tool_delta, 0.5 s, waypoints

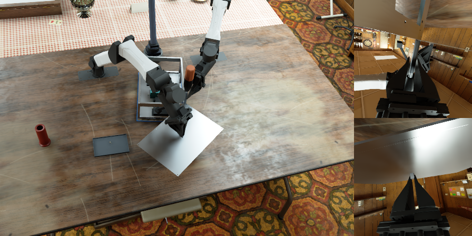R 124 1175 864, 56 68 -47, 63 2 78, 7. L 144 1143 1045, -55 26 -80, 82 0 -57, 17. Camera 2071, 7 78 63, 100 -9 0

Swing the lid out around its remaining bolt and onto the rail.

R500500500500500500493 L502502500534500510500
